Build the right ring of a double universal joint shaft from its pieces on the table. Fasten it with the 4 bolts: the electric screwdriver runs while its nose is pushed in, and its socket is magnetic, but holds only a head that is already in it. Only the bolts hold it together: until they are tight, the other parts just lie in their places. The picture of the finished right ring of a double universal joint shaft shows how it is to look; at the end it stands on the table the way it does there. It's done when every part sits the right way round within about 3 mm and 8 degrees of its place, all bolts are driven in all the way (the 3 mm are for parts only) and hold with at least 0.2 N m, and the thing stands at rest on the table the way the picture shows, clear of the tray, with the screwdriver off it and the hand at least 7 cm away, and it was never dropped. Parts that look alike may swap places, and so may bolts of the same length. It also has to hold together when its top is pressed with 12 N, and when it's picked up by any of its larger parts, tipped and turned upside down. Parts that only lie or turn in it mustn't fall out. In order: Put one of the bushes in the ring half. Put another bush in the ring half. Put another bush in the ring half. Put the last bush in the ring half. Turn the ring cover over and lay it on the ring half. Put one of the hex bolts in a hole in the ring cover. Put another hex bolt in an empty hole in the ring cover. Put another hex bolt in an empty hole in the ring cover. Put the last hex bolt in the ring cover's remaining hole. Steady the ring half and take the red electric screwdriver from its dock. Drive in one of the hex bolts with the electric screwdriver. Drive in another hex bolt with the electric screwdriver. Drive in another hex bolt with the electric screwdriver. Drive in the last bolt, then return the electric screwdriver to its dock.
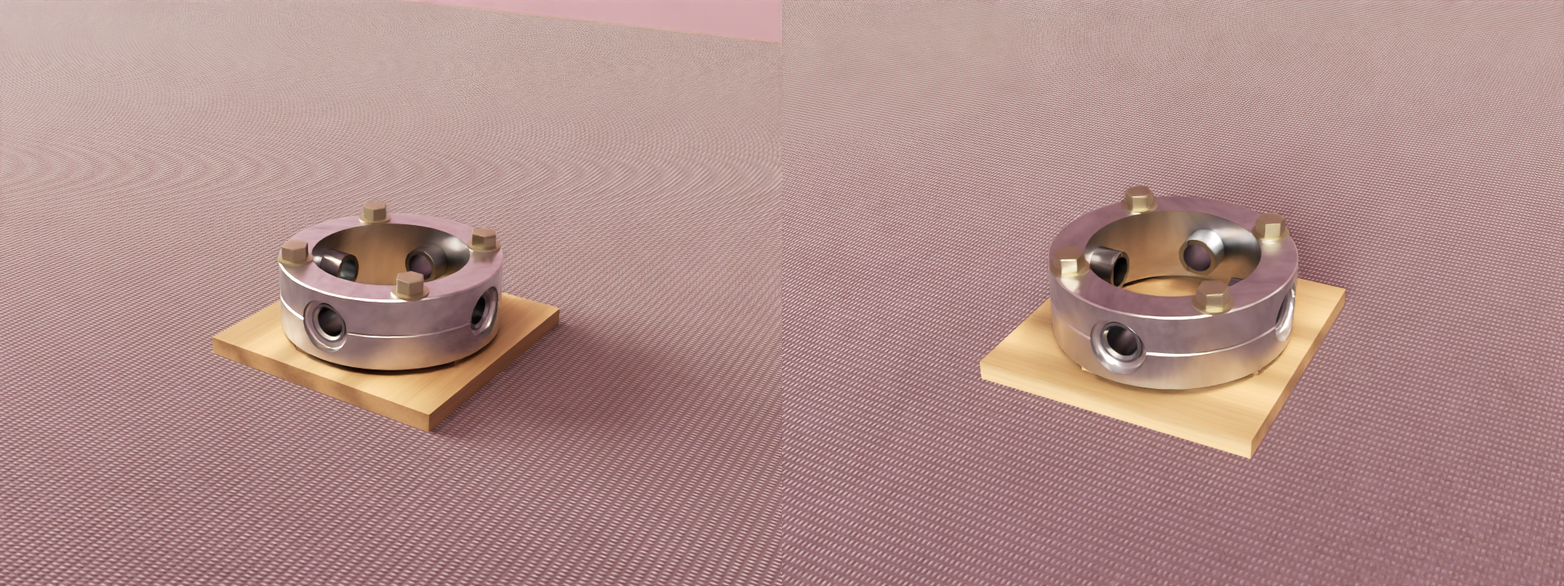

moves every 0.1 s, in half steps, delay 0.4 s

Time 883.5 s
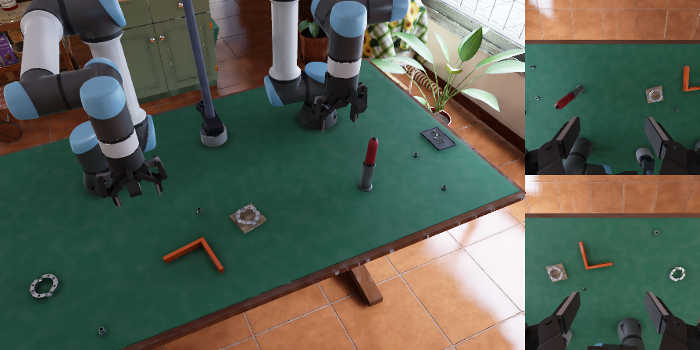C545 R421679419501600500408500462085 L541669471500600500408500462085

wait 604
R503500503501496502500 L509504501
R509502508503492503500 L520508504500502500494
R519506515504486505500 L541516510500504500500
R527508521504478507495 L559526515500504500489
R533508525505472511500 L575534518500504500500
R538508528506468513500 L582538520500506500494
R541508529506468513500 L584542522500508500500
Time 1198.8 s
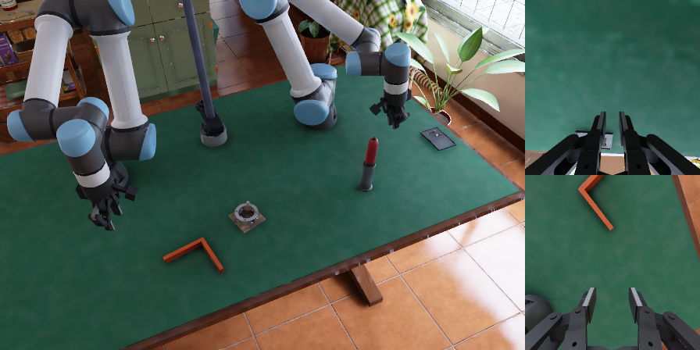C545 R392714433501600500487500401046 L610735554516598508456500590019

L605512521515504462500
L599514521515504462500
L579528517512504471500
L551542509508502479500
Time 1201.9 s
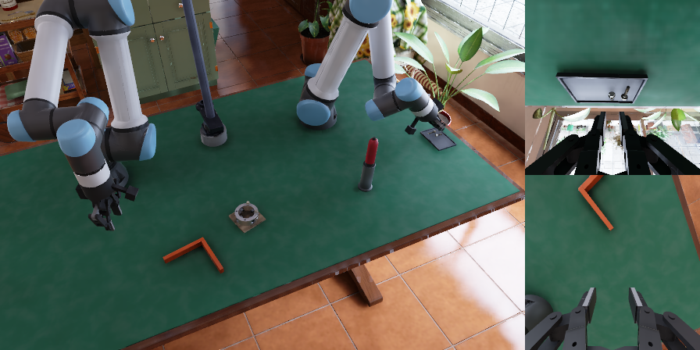C545 R392714433501600500487500401046 L654748563561575526461500592019

L500520500
L500512500
hold
hold
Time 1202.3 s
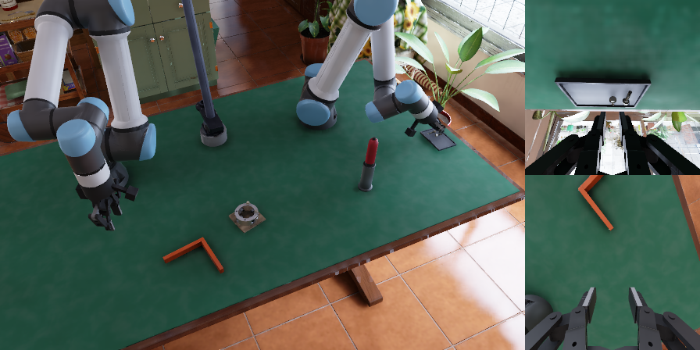C545 R392714433501600500487500401046 L654751563560575526461500592019

hold
L500500500500500500497
hold
hold
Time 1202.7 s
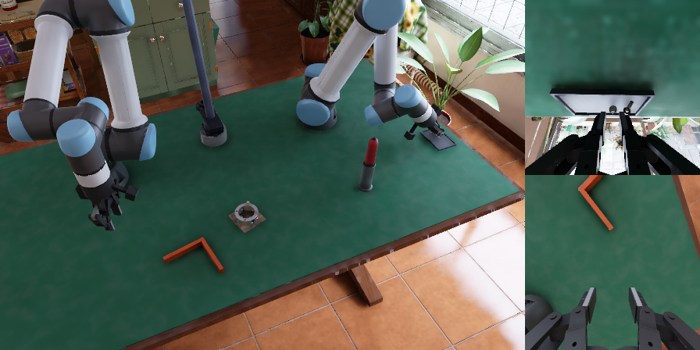C545 R392714433501600500487500401046 L654754563561575526461500592019

L503500495
L505500490
L505500488
L503500491
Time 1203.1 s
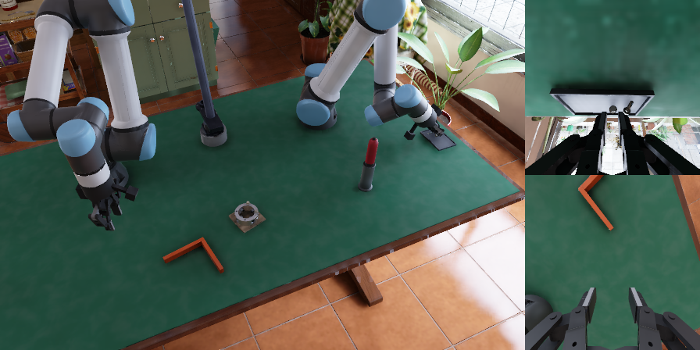C545 R392714433501600500487500401046 L654754563561575526461500592016

hold
hold
hold
hold
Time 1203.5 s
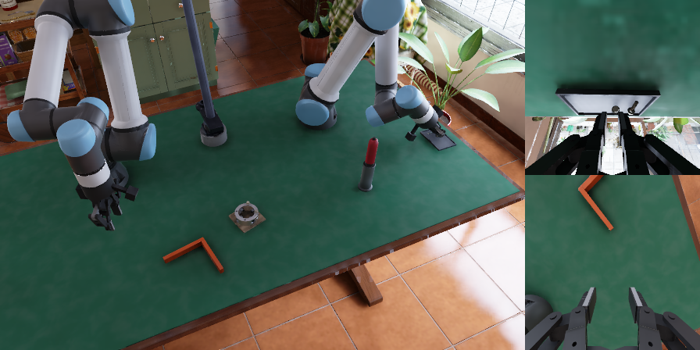C545 R392714433501600500487500401046 L655754561560575526461500592016

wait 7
L501500502500498500500
L501500502500496500500
L501500502500494500500
L499500503500494500500
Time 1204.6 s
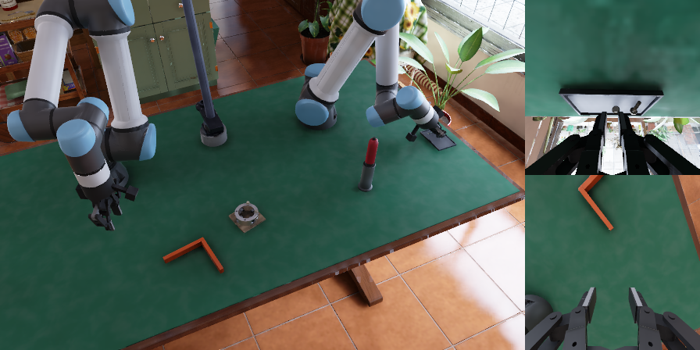C545 R392714433501600500487500401046 L655754561561575526461500592016

L499500504500494500500
L499500504500494500500
L499500503500494500500
L501502502500494500500
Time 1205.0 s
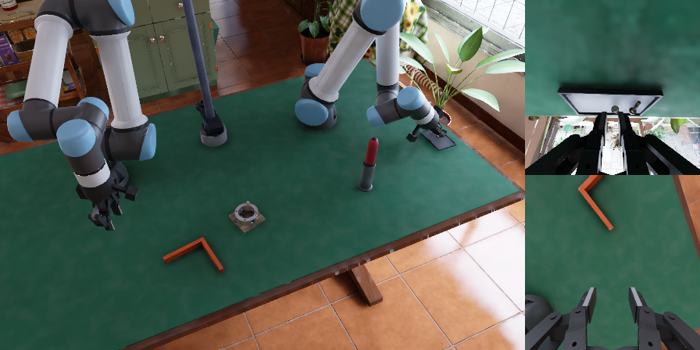C545 R392714433501600500487500401046 L655754561560575528458500591016

L501504502
hold
L500504500
L500504500
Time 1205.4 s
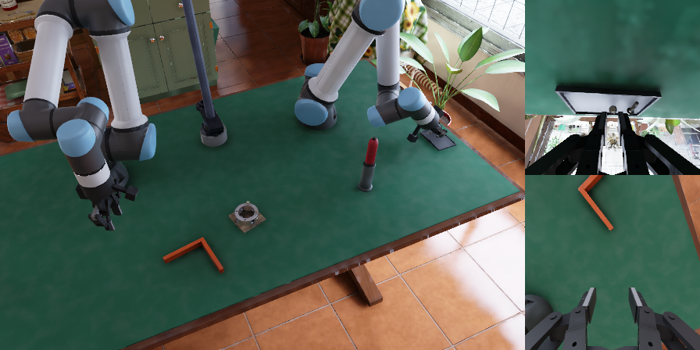C545 R392714433501600500487500401046 L655754562559575530454500589016

hold
L500502500
hold
hold
